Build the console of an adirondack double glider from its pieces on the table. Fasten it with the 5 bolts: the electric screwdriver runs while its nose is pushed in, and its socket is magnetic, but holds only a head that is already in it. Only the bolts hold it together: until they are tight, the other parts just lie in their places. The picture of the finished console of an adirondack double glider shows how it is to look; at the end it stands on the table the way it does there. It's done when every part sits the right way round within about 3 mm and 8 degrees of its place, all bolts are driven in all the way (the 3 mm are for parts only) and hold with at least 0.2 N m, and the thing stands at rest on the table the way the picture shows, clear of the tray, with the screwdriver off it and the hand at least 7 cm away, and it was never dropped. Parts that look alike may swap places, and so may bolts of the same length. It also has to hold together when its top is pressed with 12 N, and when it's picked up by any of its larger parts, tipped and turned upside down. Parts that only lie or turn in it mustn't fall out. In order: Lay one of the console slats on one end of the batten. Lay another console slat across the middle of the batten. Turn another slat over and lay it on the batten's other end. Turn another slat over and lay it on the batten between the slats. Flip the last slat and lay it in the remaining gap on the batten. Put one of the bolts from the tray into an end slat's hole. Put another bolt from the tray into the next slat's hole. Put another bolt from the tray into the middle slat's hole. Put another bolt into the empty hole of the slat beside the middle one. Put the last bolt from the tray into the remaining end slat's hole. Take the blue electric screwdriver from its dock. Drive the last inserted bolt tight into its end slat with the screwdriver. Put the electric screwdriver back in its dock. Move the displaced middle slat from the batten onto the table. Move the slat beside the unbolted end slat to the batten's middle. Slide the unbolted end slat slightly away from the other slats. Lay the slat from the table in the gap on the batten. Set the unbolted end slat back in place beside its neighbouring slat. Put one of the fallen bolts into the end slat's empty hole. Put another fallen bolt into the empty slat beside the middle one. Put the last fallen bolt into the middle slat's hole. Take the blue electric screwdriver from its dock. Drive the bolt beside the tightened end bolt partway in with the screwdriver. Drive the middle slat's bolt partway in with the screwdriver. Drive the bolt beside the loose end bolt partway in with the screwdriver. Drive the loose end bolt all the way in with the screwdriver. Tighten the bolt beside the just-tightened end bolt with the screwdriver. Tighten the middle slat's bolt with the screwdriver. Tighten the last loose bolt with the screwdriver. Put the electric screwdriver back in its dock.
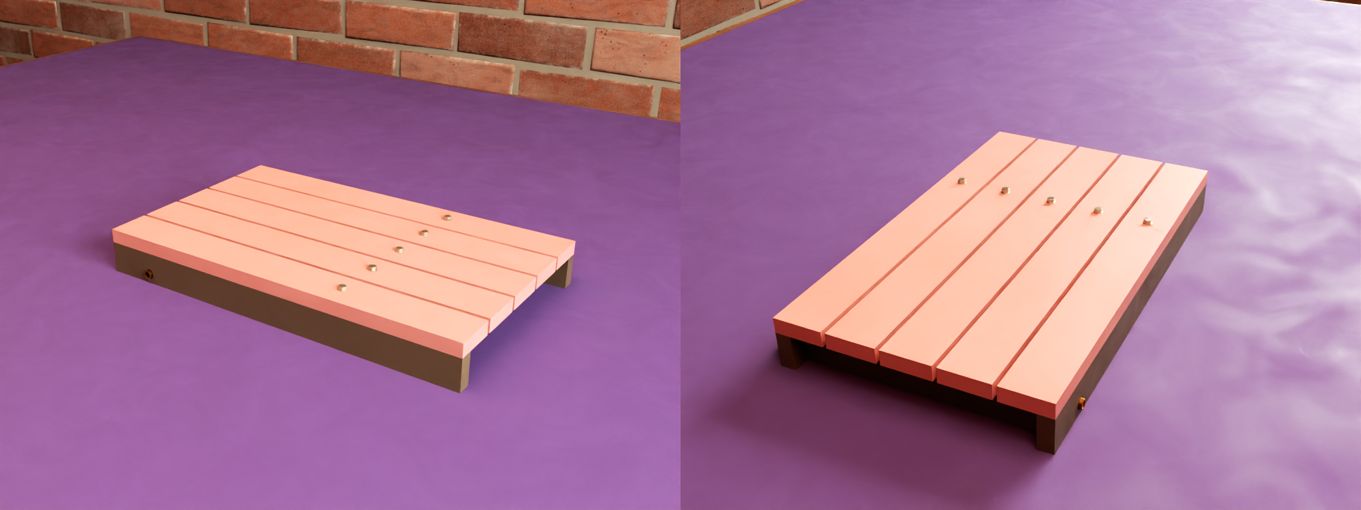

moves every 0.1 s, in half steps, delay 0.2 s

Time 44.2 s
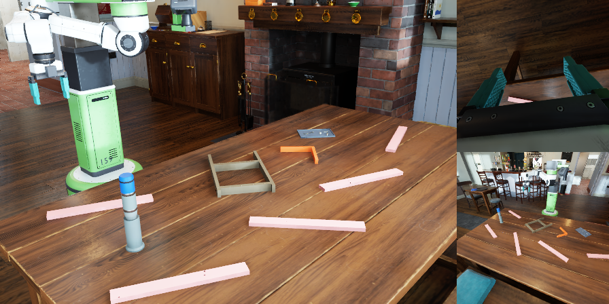C522 R340594617500600500571500570094e308531693

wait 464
R503502497500498500500
R506506489500496500500
R514514477500492500460
R523522463500486500460
R535530449500478500460
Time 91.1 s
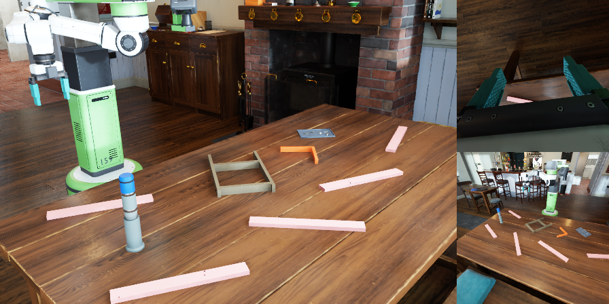C522 R341595615500600500570500572094e308531691

R544538436500474500500
R549542429500472500461
R550546430500470500500
R550548430499468501500
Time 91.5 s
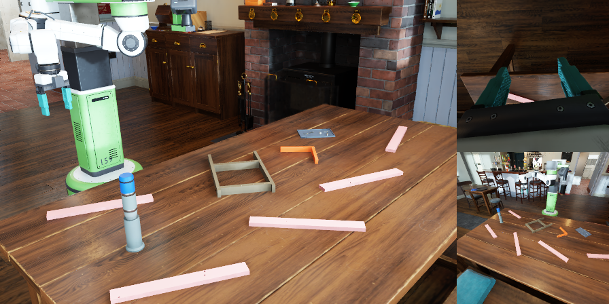C522 R349602603500600501557499582073e309535678

R549548429497470500500
R548546427499470499500
R549544429500470500500
R549544429499470501500
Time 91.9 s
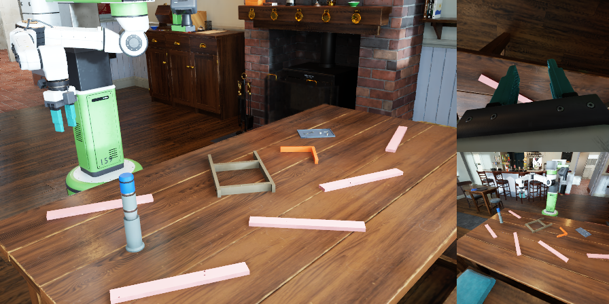C522 R360612588500600501537499593047e313542658

R549544429497470500500
R550544428499470499500
R551544425499470501500
R549546423499470501500
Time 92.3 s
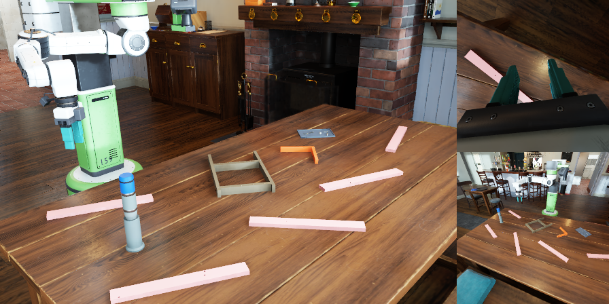C522 R370622573501600501515499599047e322549641

R548548425499470501500
R550548428499470499500
R552546429499470499500
R547548433499472501500
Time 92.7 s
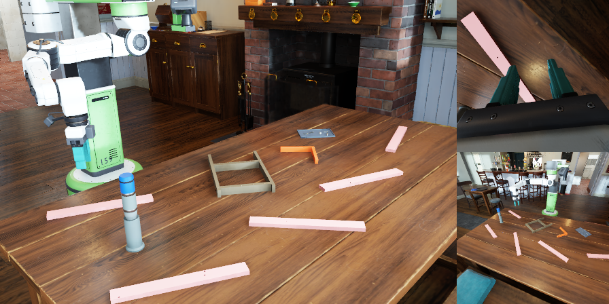C522 R381632557500600501492499600047e335556626

R541550441499476501500
R531546453497480500500
R519538467497486500500
R509530481497492500500
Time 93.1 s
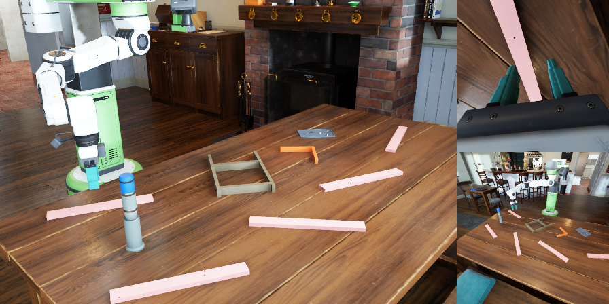C522 R391643544500600501473499596047e352564614

R505522490
R500514497500500500500
hold
hold
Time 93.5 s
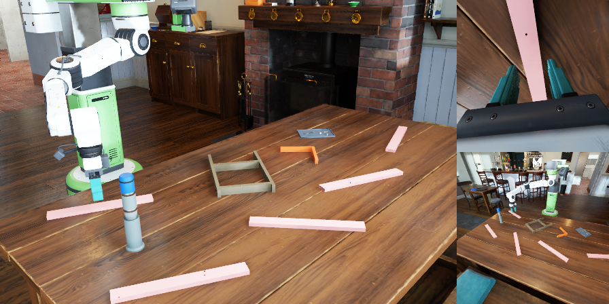C522 R393649540500600500468500595047e358569612

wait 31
R500502500
R501506501
R504514502
R507522502
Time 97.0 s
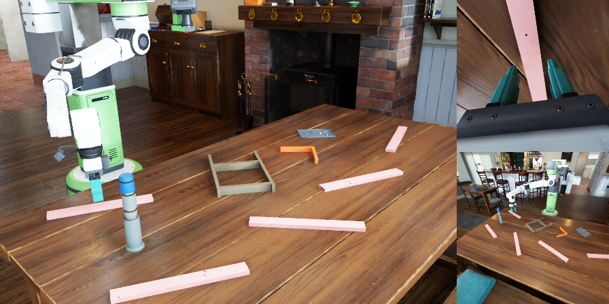C522 R393650540500600500468500595047e359570611

R507526502
R506526500
R503522500500502500500
R500514500
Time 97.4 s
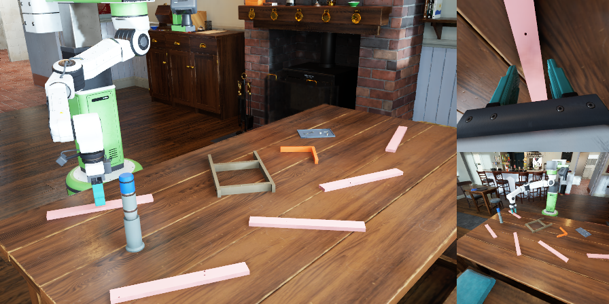C522 R394654540500600500468500595047e360572611

R499506501
hold
hold
R500500500500500500460
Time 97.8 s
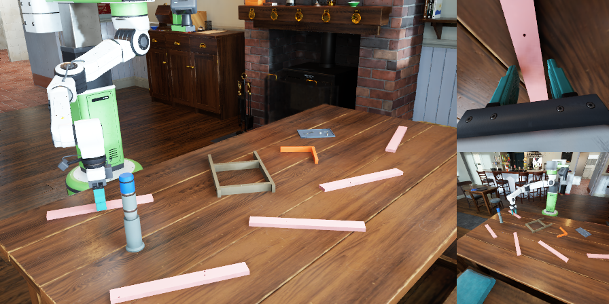C522 R395657540500600501469500595047e361574611

R500498500500500500460
R500498500500500500460
hold
R500500500500500500460
hold
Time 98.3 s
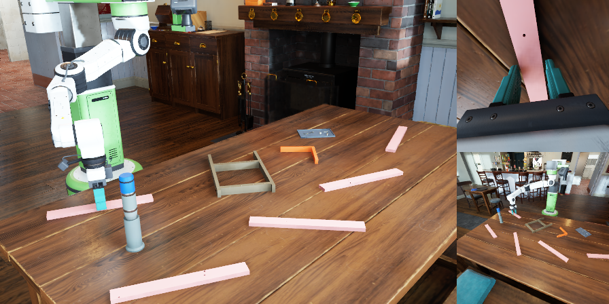C522 R395657540500600500469500595037e361574611

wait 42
R500496500
R500490500
R500476500
R500460500
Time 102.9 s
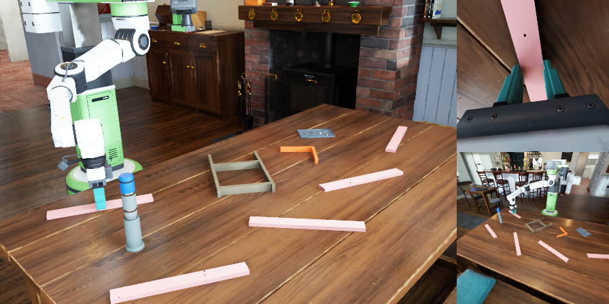C522 R395657540500600501469500595034e361574611

R501450501500496500500
R507446505500486500500
R514450509500476500500
R525462515500464500500
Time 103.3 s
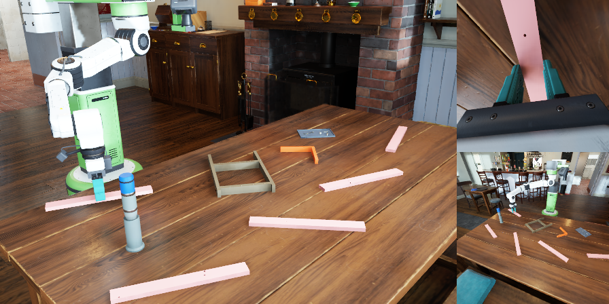C522 R395649541500600500466500594034e359570611

R532476520500452500500
R537484520500444500500
R540486520501440499500
R543488523501440499500e504500499
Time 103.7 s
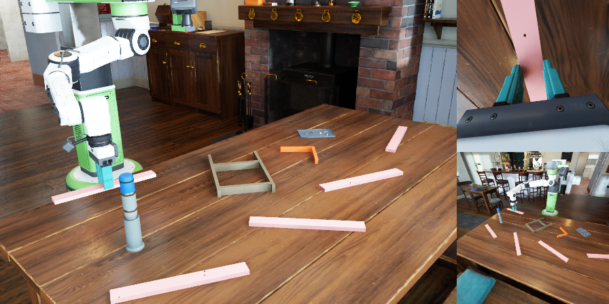C522 R401642544500600500440500580034e357564611

R541490525500440500500
R540490526500440500500
R540492526500440500500
R543492526500440500500
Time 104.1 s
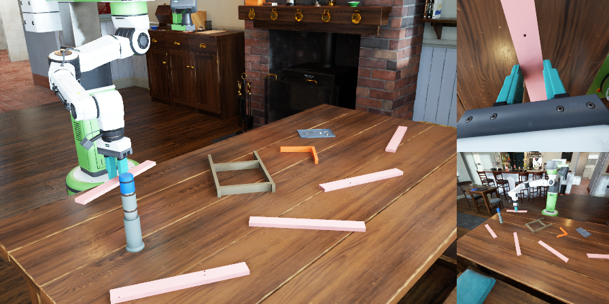C522 R409639549500600500411500545034e358564611

R544492525500438500500
R543494523500438500500
R540494523501440499500
R540494523501440499500
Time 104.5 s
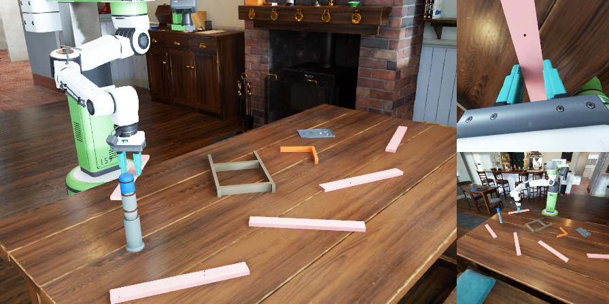C522 R418638554500600500400500501034e360562610

R541494525500438500500
R541496525500438500500
R541498525500440500500
R543498523500440500500
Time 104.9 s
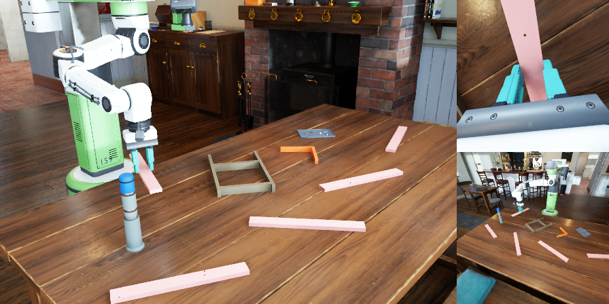C522 R427637560500600501410500456034e363561609

R544498525500440500500
R541496525500440500500
R541496525500438500500
R540498523500438500500
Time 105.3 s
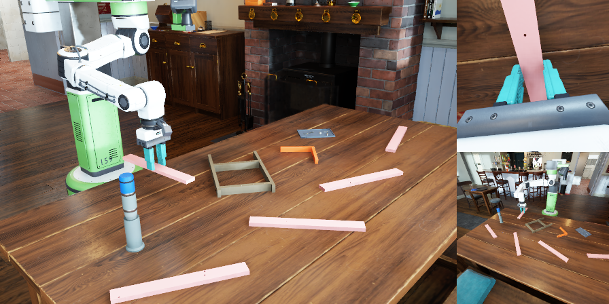C522 R436637565500600501438501421034e367561607

R540500523501440499500
R540500523501440499500
R541500525500438500500
R543500526499438499500
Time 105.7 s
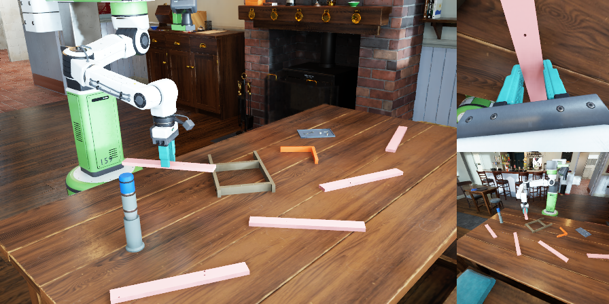C522 R445637570500600501480501402034e372560605

R541500525500440500500e524508494
R538502525500440500500
R540506523500440500500
R540506523500438500500
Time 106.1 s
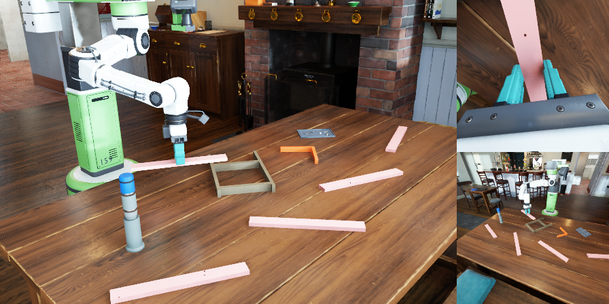C522 R453637575500600501526501403034e377561604

R541506525500438500500
R540504523500440500500
R541504525500440500500
R541506525500440500500
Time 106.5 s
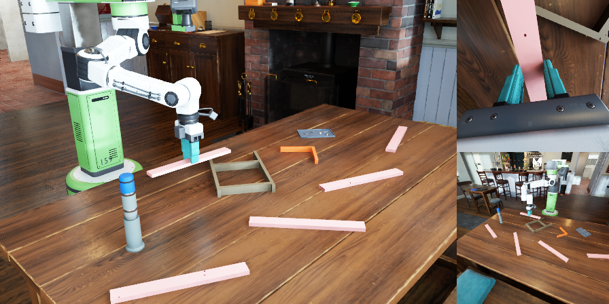C522 R462639581500600501566501425034e384562603

R543508526500438500500
R541506525500438500500
R540506523500440500500
R540508523500442500500
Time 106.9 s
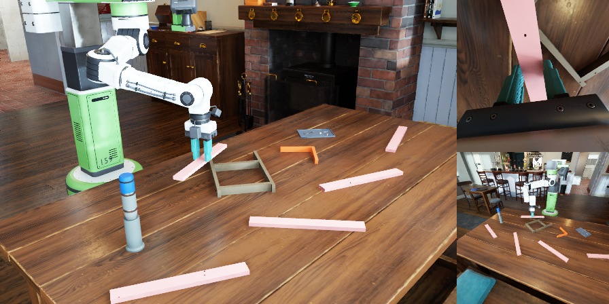C522 R471641586499600501593501462034e392563602

R539512522500448500500
R529514517500458500500
R519512512500470500500
R511510509500482500500
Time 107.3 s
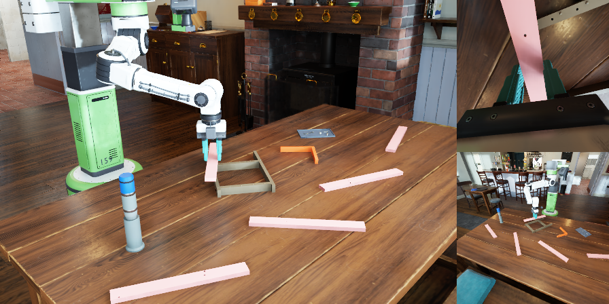C522 R479643591499600500600501502034e399564602

R506508503
R501504501500498500500
hold
hold
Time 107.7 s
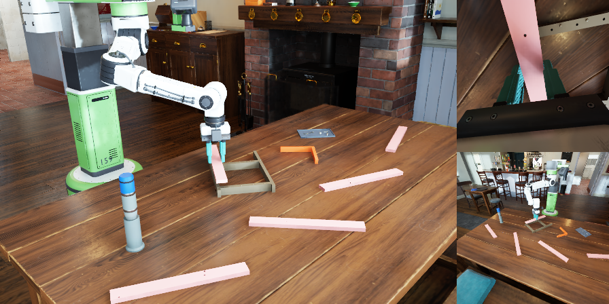C522 R481645592499600500599501514034e403565602

hold
hold
hold
hold
hold
hold
R500498500
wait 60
R500500497
R500502497
R502504496
R502506496
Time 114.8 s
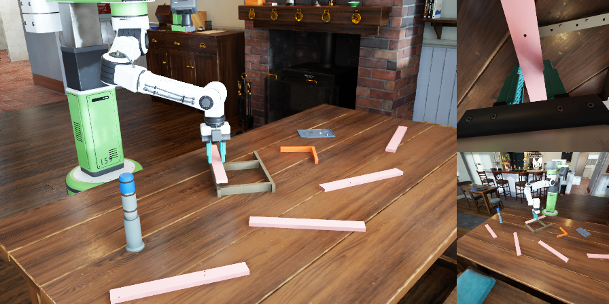C522 R481645592499600500599501514034e403565602

R502508493
R503508494
R503506497
R500508500
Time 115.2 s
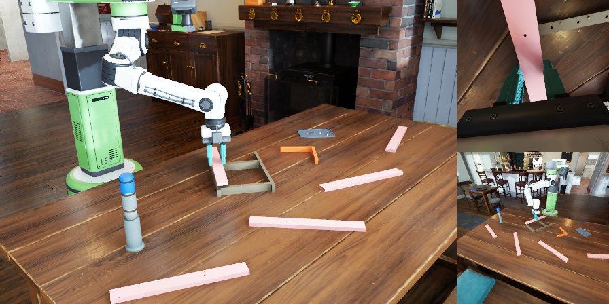C522 R482647591499600501599501514034e403567602

R497508500
R497508500
R500508500
R500508500
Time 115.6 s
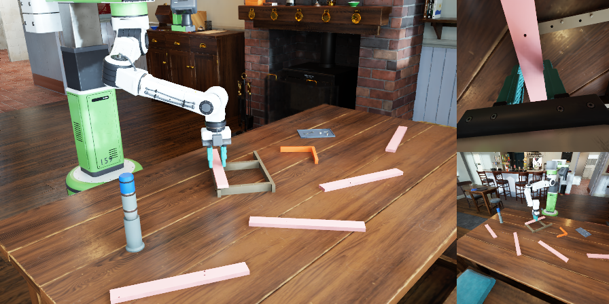C522 R482649591499600500599501514034e404568602

R501506501
R500506500
R500498500
hold
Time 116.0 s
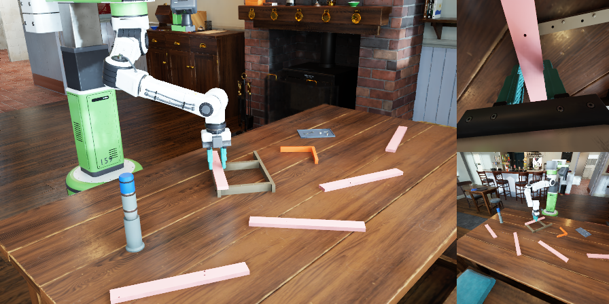C522 R482650591499600500599501514034e404568602

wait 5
R500500500500500500515
R499500501500500500508
hold
hold
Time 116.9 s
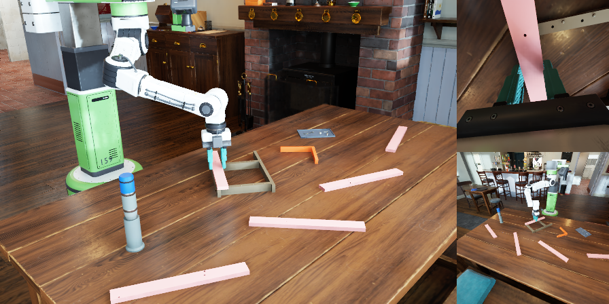C522 R482650591499600500599501514034e404568602

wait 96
R500494500
R500486500
R499476501
R499468501
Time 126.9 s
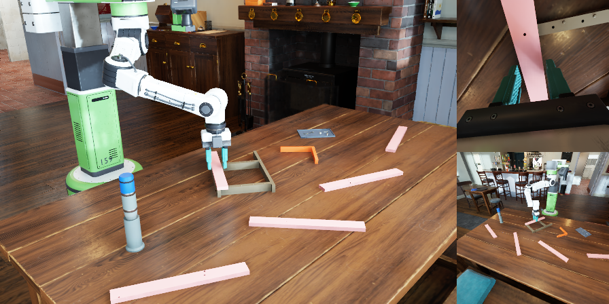C522 R482650591499600500599501514042e404568602

R500466500
R501470499
R500480500
R500490500
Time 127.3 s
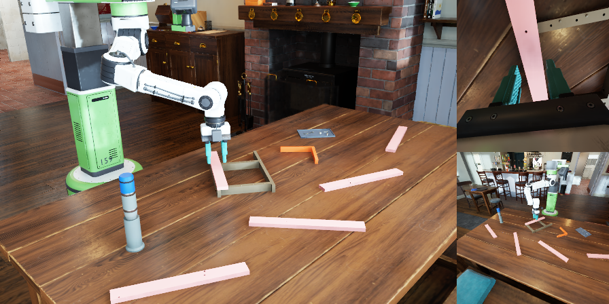C522 R482644591499600500599501514042e403565602

hold
hold
hold
hold
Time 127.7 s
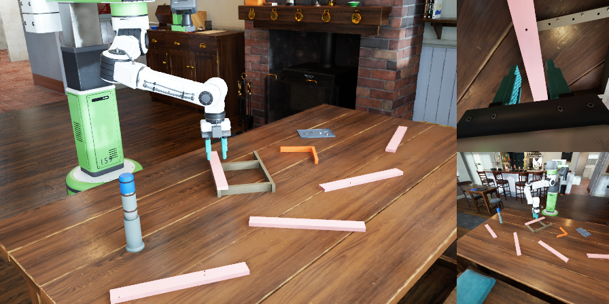C522 R482642591499600500599501514042e403563602

hold
B502501499
B505502498
B509502498
B513503497
B517505495
B521507493
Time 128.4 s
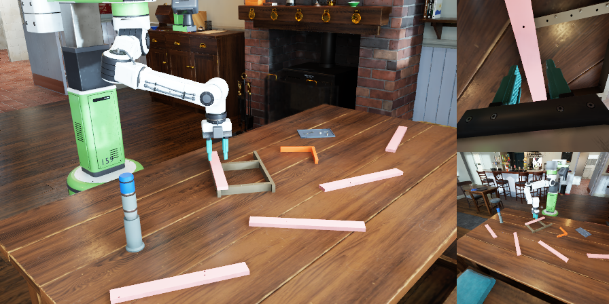C522 R483642589499600500599501513042e404563600

B524507492
B527508492
B530509491
B532510490
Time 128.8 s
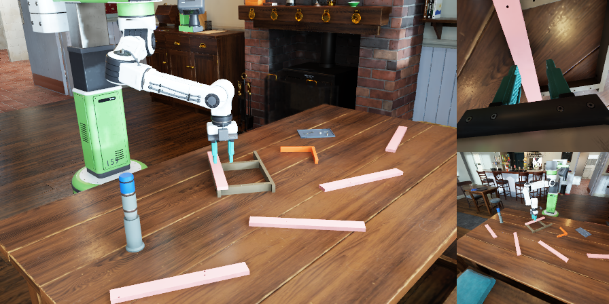C522 R488642582499600500599501511042e409563594

B534510490
B537510489
B538511489
B538511488
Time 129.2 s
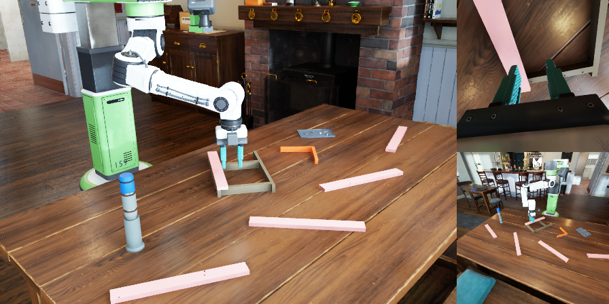C522 R496642570499600500600501509042e418563585

B539511488
B540512488
B539512488
B538511489
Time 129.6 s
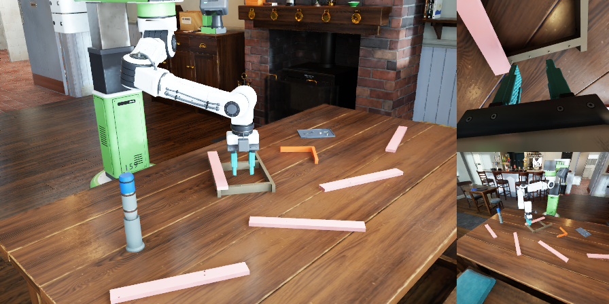C522 R504642556499600500600501505042e427563574

B537510489
B535510489
B533510490
B531509491
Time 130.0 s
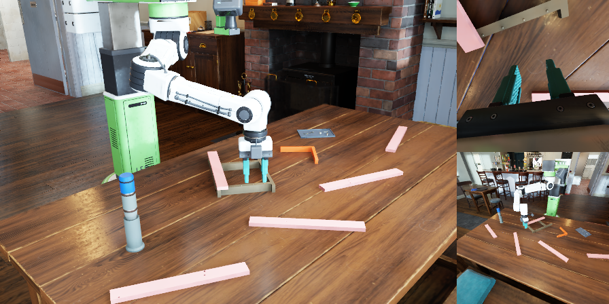C522 R513642541499600501600501501042e436563562

B528509492
B525508492
B522506493
B518505495
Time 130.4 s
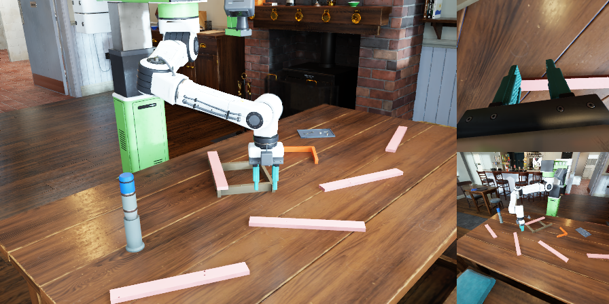C522 R519642529499600501600501498042e443563552

B514505496
B511503497
B507502498
hold
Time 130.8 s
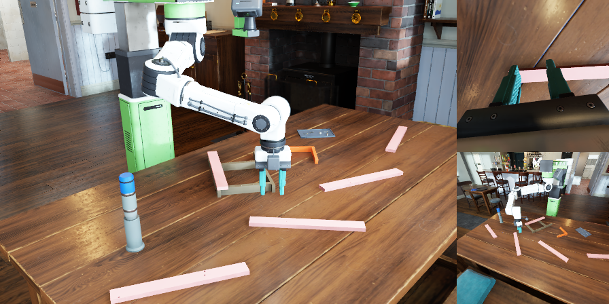C522 R523642522499600501600501497042e447563547

hold
hold
hold
hold
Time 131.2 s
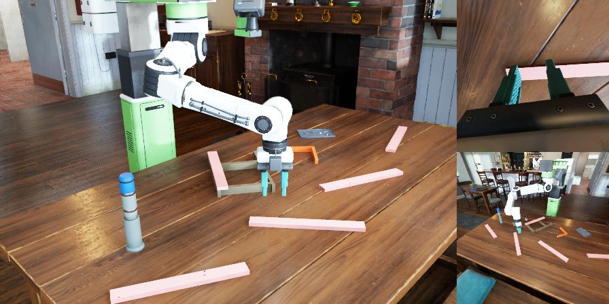C522 R524642521499600501600501496042e448563545

hold
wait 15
R500498500500506500500
R501498499500514500505
R503498497500524500500
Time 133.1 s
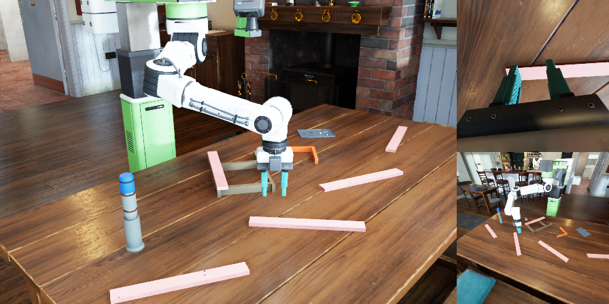C522 R524642521499600501600501496042e448563545

R506498497500536500500
R507498496500548500500
R506498495500558500500
R506496495500560500500
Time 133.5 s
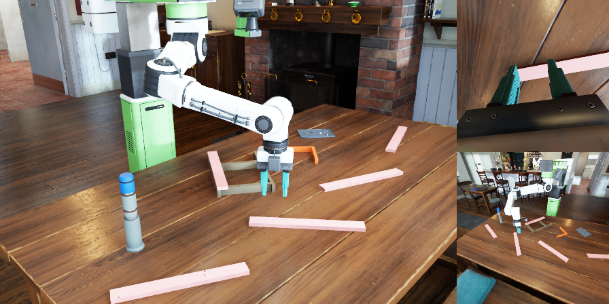C522 R524641520499600501598501479047e449563545

R506496495500562500500
R507496493500562500500
R507498493500562500500
R507498496500560500500
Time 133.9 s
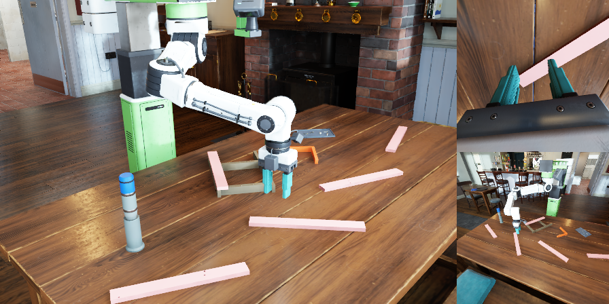C522 R526641519499600501579501439047e450563545

R507498496500560500500
R507496493499562501500
R507498493499562501500
R507498493499562499500
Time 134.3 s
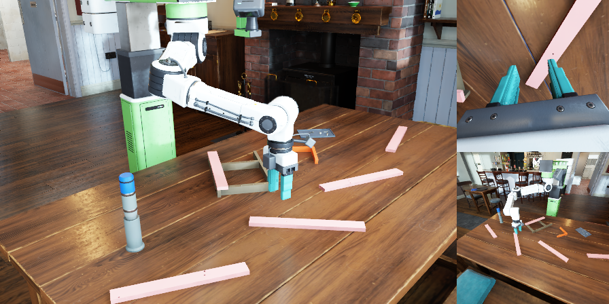C522 R527641518500600502545502410047e452563545

R507500493499562499500
R506498495500562500500
R506498495500562500500
R506498495500562500500
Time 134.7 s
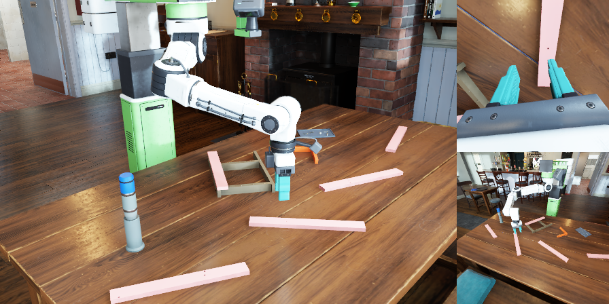C522 R529640516500600501500501400047e454563545

R509500495500560500500
R509500495500560500500
R506498495500562500500e506508500
R506498495500562500500
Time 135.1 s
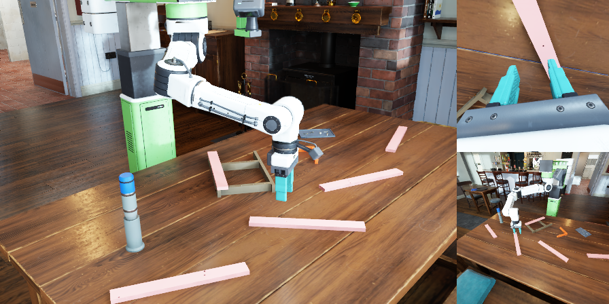C522 R530640515500600501455501411047e456563545

R507500493500562500500
R509500492500562500500
R509500495500562500500
R507500493499562501500
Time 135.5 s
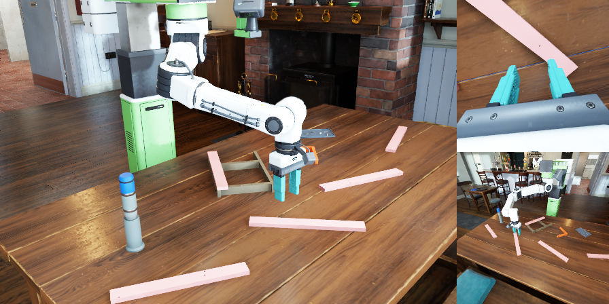C522 R532640514500600501420501440047e458564545

R506500495499562501500
R506500495500560500500
R509502495500560500500
R509502495500562500500
